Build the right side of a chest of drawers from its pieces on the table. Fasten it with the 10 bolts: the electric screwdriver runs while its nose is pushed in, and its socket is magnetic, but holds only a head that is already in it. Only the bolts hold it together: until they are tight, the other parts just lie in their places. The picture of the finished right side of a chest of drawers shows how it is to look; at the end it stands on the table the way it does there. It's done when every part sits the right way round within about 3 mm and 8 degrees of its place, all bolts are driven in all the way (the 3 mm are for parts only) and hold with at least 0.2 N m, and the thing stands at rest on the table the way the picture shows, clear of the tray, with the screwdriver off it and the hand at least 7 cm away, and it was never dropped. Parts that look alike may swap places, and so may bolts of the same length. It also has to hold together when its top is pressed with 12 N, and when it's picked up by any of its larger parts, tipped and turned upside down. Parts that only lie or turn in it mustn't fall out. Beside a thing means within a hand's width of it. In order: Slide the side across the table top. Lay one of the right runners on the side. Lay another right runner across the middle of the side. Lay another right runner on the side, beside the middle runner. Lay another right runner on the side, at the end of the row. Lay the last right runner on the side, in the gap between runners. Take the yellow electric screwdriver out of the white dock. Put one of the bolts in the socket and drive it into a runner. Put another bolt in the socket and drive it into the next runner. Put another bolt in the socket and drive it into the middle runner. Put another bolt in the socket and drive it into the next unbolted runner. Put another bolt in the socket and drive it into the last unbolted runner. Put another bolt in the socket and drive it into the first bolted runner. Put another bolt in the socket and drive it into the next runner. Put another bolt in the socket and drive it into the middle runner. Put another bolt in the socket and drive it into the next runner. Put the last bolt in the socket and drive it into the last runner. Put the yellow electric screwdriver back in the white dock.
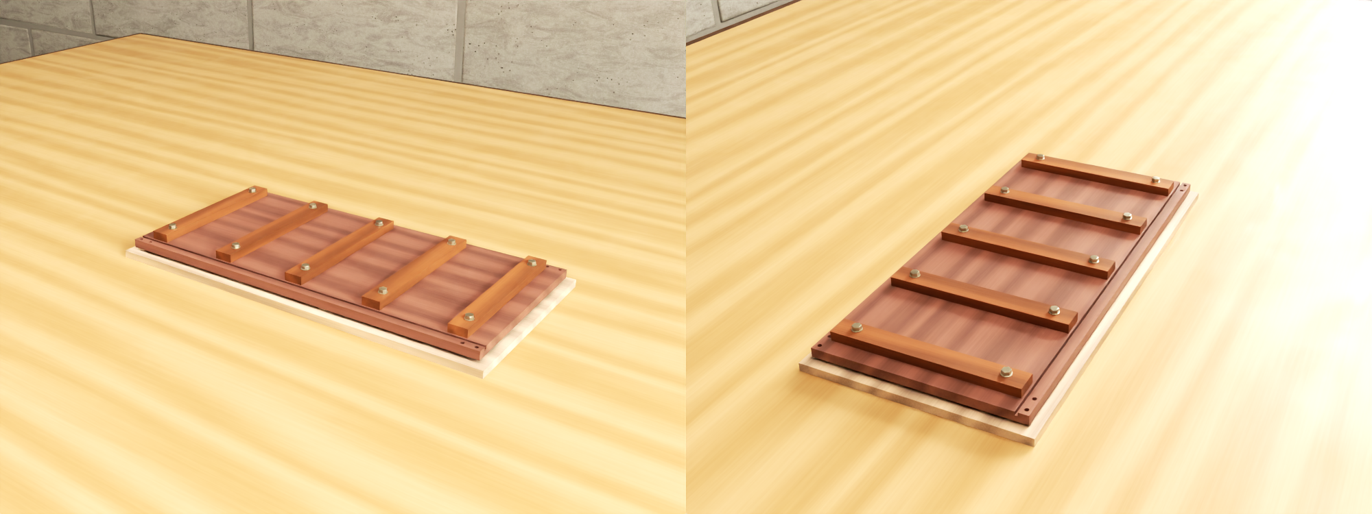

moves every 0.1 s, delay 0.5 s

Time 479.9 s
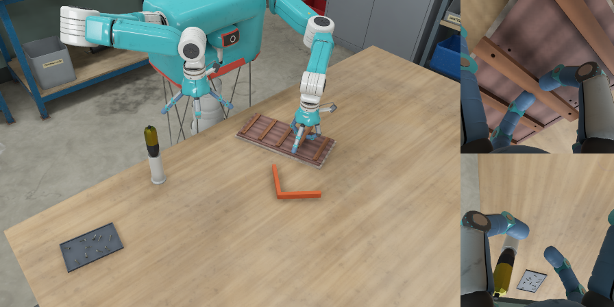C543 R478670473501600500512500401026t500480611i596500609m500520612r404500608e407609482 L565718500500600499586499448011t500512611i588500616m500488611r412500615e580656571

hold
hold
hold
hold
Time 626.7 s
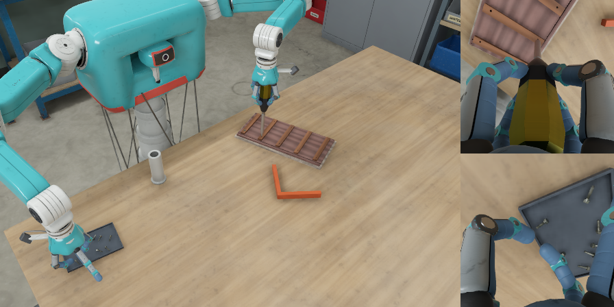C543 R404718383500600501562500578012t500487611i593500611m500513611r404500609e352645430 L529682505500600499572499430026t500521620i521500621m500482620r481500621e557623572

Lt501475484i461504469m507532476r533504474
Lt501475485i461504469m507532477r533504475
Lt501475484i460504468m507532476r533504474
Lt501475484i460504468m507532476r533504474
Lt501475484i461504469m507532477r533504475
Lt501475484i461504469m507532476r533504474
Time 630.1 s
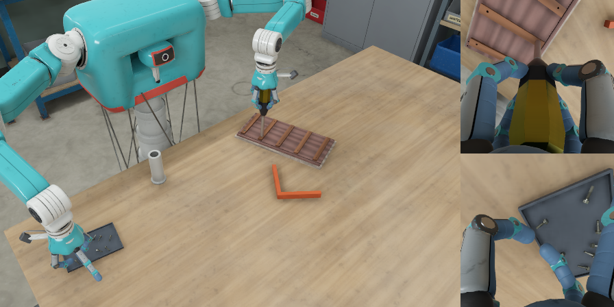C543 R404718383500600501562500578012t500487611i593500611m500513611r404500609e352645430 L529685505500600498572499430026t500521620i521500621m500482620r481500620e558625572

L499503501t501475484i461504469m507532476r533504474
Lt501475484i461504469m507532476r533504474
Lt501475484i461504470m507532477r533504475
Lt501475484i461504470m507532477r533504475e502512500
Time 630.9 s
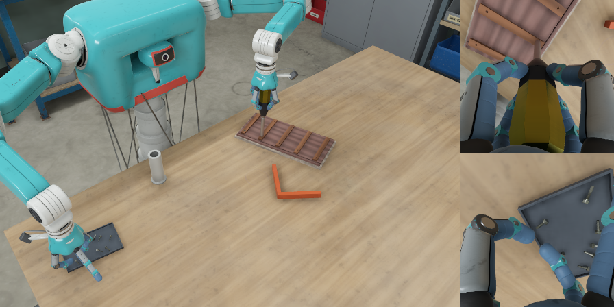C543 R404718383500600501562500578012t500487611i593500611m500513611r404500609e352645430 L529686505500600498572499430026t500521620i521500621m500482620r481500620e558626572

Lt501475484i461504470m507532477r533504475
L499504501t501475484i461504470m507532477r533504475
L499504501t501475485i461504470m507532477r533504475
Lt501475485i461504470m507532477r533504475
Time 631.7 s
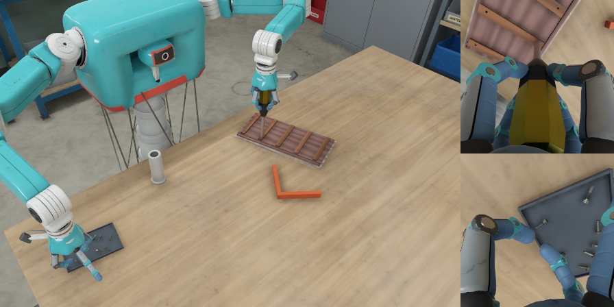C543 R404718383500600501562500578012t500487611i593500611m500513611r404500609e353645430 L529686505500600498572499430026t500521620i521500621m500482620r481500620e558628572

Lt501475485i461504470m507532477r533504475
L499504501t501475484i461504470m507532477r533504475
Lt501475484i461504470m507532477r533504475
Lt501475484i461504470m507532477r533504475
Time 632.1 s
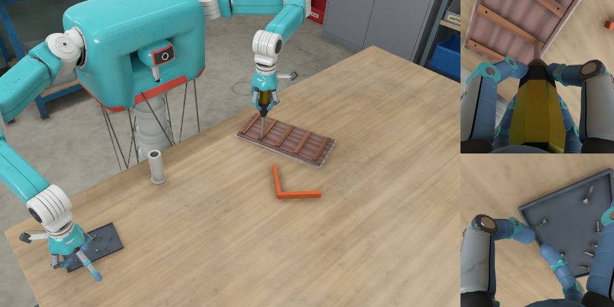C543 R404718383500600501562500578012t500487611i593500611m500513611r404500609e353645430 L529686505500600498572499430026t500521620i521500621m500482620r481500620e558628572

Lt501475485i461504470m507532477r533504475
L499504502t501475485i461504470m507532477r533504475
Lt501475485i461504470m507532477r533504475
Lt501475484i461504470m507532477r533504475
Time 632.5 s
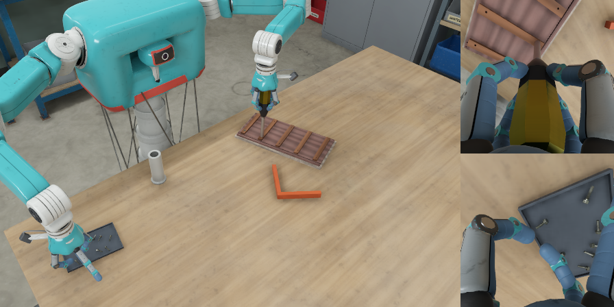C543 R404718383500600501562500578012t500487611i593500611m500513611r404500609e353645430 L529686505500600498572499430026t500521620i521500621m500482620r481500620e558629572

L500504501t501475484i461504470m507532477r533504475
Lt501475485i461504470m507532477r533504475
Lt501475485i461504470m507532477r533504475
L499504501t501475485i461504470m507532477r533504475
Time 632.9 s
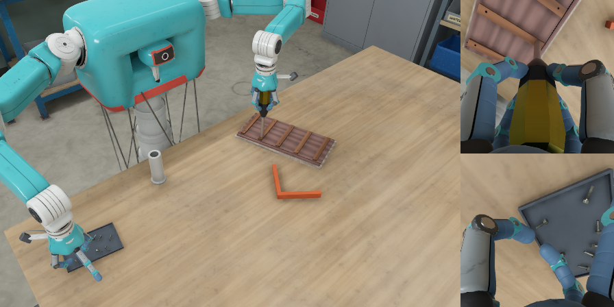C543 R404718383500600501562500578012t500487611i593500611m500513611r404500609e353645430 L529687505500600498572499430026t500521620i521500621m500482620r481500620e558629572

Lt501475484i461504470m507532477r533504475
Lt501475484i461504470m507532477r533504475
Lt501475484i461504470m507532477r533504475
L499504501t501475485i461504470m507532477r533504475
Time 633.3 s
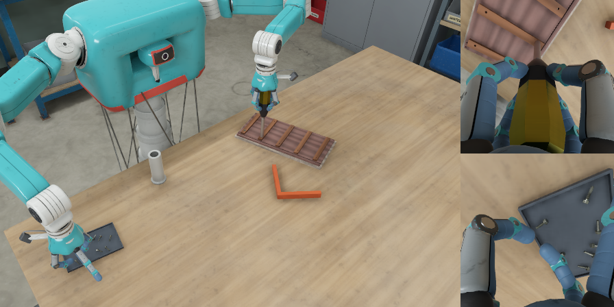C543 R404718383500600501562500578012t500487611i593500611m500513611r404500609e353645430 L529687505500600498572499430026t500521620i521500621m500482620r481500620e558629572

Lt501475485i461504470m507532477r533504475
Lt501475484i461504470m507532477r533504475
R500499501 L500504502t501475484i461504470m507532477r533504475
R500501501 Lt501475484i461504470m507532477r533504475
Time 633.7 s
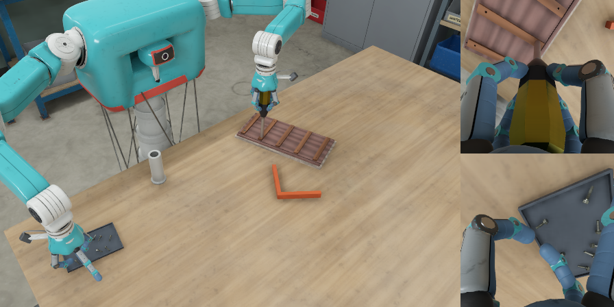C543 R404718383500600501562500578012t500487611i593500611m500513611r404500609e353645430 L529687505500600498572499430026t500521620i521500621m500482620r481500620e558629572

R499503501499499500500 Lt501475484i461504470m507532477r533504475
R499504502 Lt501475485i461504470m507532477r533504475
R499504502 L499504501t501475484i461504469m507532476r533504475
R499504501 Lt501475484i461504470m507532477r533504475
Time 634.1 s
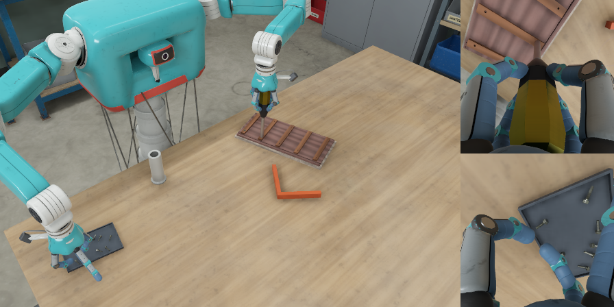C543 R404718383500600501562500578012t500487611i593500611m500513611r404500609e353645430 L529687505500600498572499430027t500521620i521500621m500482620r481500620e558629572

R499505501500499500500 Lt501475484i461504470m507532477r533504475
R499505501 Lt501475484i461504470m507532476r533504475
R500504501 Lt501475484i461504470m507532476r533504475
R500503501 Lt501475484i461504470m507532476r533504475
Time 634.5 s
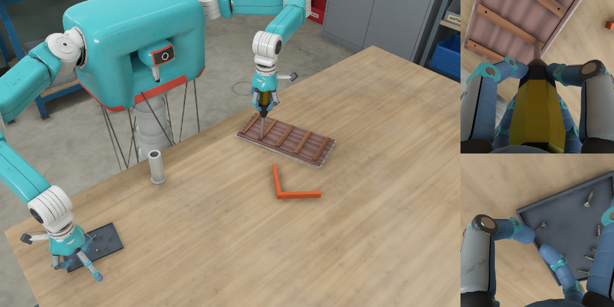C543 R404720383500600500561500579012t500487611i593500611m500513611r404500609e352645430 L529687505500600498572499430027t500521620i521500621m500482620r481500620e558629572

R499504501 Lt501475484i461504470m507532477r533504475
R499504500 Lt501475484i461504470m507532477r533504475
R500502500 Lt501475484i461504470m507532476r533504475
R500501501t500504500m500496500 Lt501475484i461504470m507532476r533504475
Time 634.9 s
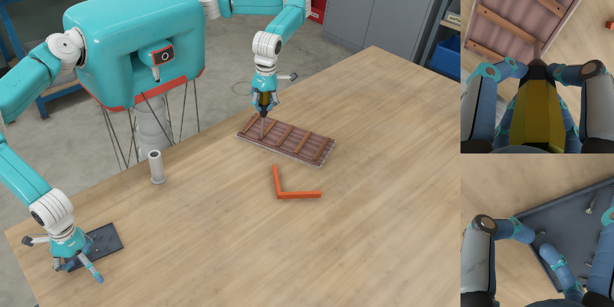C543 R404723384500600500561500579012t500487611i593500611m500513611r404500609e352646430 L529687505500600498572499430027t500521620i521500621m500482620r481500620e558629572

Lt501475484i461504470m507532476r533504475
Rt500504501m500496501 Lt501475484i461504470m507532477r533504475
Rt500504501m500496501 Lt501475484i461504470m507532476r533504475
Rt500504501m500496501 Lt501475484i461504470m507532476r533504475
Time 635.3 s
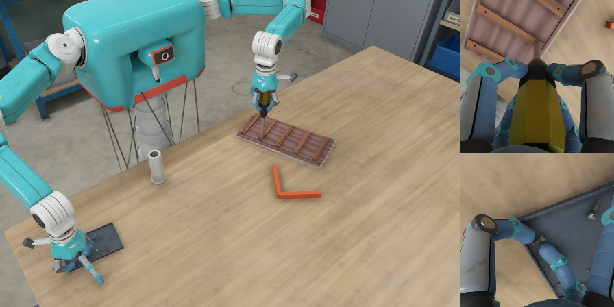C543 R403725384500600500561500579012t500487611i593500611m500513611r404500609e352648430 L529687505500600498572499430027t500521620i521500621m500482620r481500620e558629572

Rt500505500m500496500 Lt501475484i461504470m507532476r533504475
Rt500500499m500499500 Lt501475484i461504470m507532476r533504475
R500501500t500501498i502500498m500497497r501500501 Lt501475484i461504470m507532476r533504475
Rt500502498i499500500m500495496r504500503 Lt501475484i461504470m507532476r533504475
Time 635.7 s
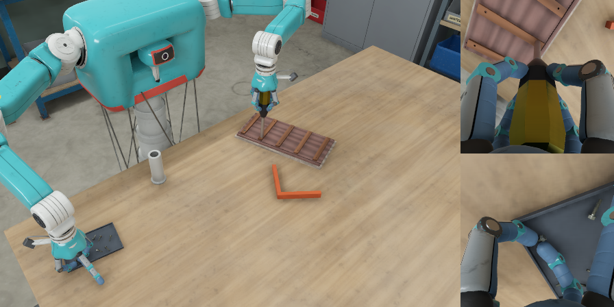C543 R403725384500600500561500579004t500492611i593500611m500509611r404500609e352648430 L529687505500600498572499430027t500521620i521500621m500482620r481500620e558629572

Rt500503498i498500502r505500504 Lt501475484i461504470m507532476r533504475
Ri497500502m500496498r505500504 Lt501475484i461504470m507532476r533504475
Ri497500502r505500504 Lt501475484i461504470m507532476r533504475
Rr505500504 Lt501475484i461504470m507532476r533504475
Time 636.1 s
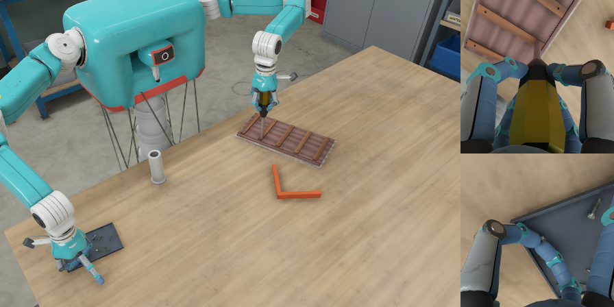C543 R404725384500600500561500579000t500495611i593500611m500507611r404500609e352648430 L529687505500600498572498430027t500521620i521500621m500482620r481500620e558629572

R500497501t500502499i495500504r506500504 Lt501475484i461504470m507532476r533504475
R500495501m500497498r504500503 Lt501475484i461504470m507532476r533504475
R501491500i495500504m500497498 Lt501475484i461504470m507532477r533504475
R501489500i499500501 Lt501475484i461504470m507532477r533504475
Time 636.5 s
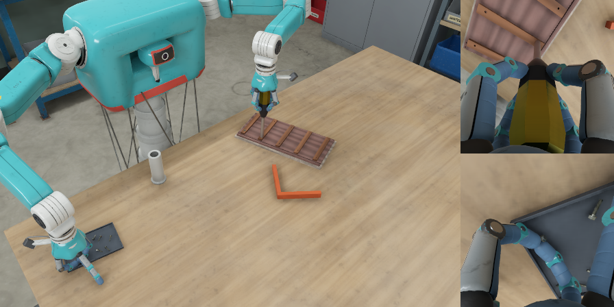C543 R403725384500600500561500579000t500495610i591500613m500506610r409500613e353648430 L529687505500600498572499430027t500521620i521500621m500482620r481500620e558629572

R500488501t500501499r499500499 Lt501475484i461504470m507532476r533504475
R500489500i502500499r498500498 Lt501475484i461504470m507532476r533504475
R500490499m500498498 Lt501475484i461504470m507532476r533504475
R500492500m500498499r501500500 Lt501475484i461504470m507532476r533504475
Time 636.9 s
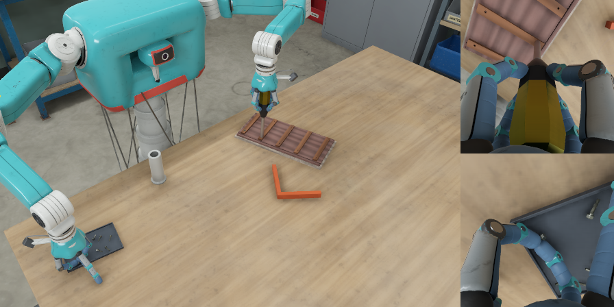C543 R403724384500600500561500579000t500495610i589500614m500506610r413500616e352647430 L529687505500600498572499430027t500521620i521500621m500482620r481500620e558629572

Rr502500501 Lt501475484i461504470m507532476r533504475
Ri502500498 Lt501475484i461504470m507532476r533504475
Lt501475484i461504470m507532476r533504475
Lt501475484i461504470m507532476r533504475
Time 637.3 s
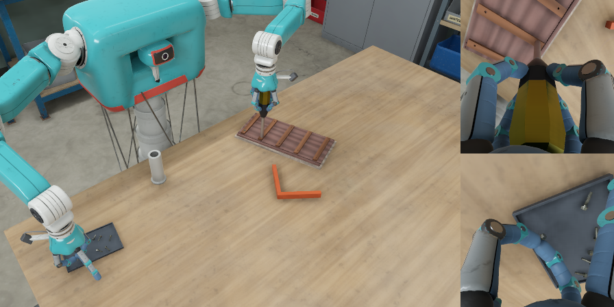C543 R404720384500600500561500579000t500495610i588500615m500506610r413500616e352645430 L529687505500600498572499430027t500521620i521500621m500482620r481500620e558629572

Lt501475484i461504470m507532476r533504475
Ri504500497r499500500 Lt501475484i461504470m507532476r533504475
Rt500501500 Lt501475484i461504470m507532476r533504475
Lt501475484i461504470m507532476r533504475
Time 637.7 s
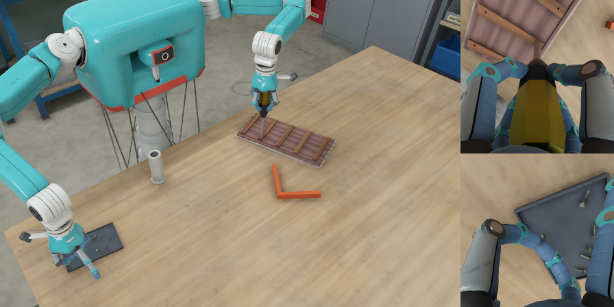C543 R404719384500600500561500579000t500495610i587500616m500506610r414500616e351645430 L529687505500600498572499430027t500521620i521500621m500482620r481500620e558629572

Lt501475484i461504470m507532476r533504475
Rt500502499r499500499 Lt501475484i461504470m507532476r533504475
Rm500497498 Lt501475484i461504470m507532476r533504475
Lt501475484i461504470m507532476r533504475
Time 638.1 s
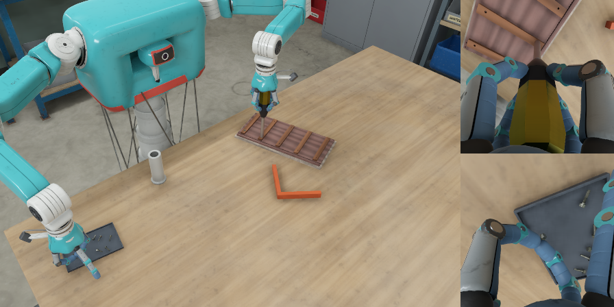C543 R404719384500600500561500579000t500494610i587500616m500506610r414500616e351645430 L529687505500600498572499430027t500521620i521500621m500482620r481500620e558629572

Rr501500500 Lt501475484i461504470m507532476r533504475
Lt501475484i461504470m507532476r533504475
Lt501475484i461504470m507532476r533504475
Lt501475484i461504470m507532476r533504475
